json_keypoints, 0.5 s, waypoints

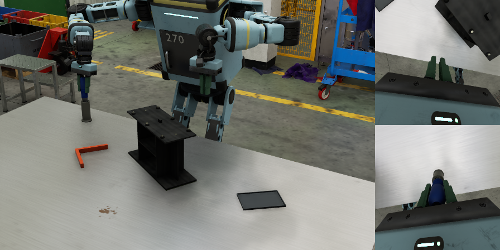R 405 -346 153, 14 0 -99, 0 -100 0, 29. L 461 301 297, 1 1 -100, 0 -100 -1, 10. Base. Camera 1986 1112 966, -78 -45 -42, -51 86 1
{"right": {"points": [388.2, -346.5, 272.0, 404.6, -321.8, 153.2, 404.8, -370.9, 153.1]}, "left": {"points": [459.8, 299.7, 416.9, 460.6, 285.8, 296.8, 460.5, 315.4, 297.0]}, "base": [0.0, 0.0, 0.000]}

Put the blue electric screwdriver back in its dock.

{"right": {"points": [388.2, -346.7, 267.7, 404.7, -336.2, 148.9, 404.8, -356.6, 148.8]}, "left": {"points": [459.7, 299.8, 416.9, 460.4, 285.9, 296.8, 460.3, 315.7, 297.0]}, "base": [0.1, 0.2, 0.000]}
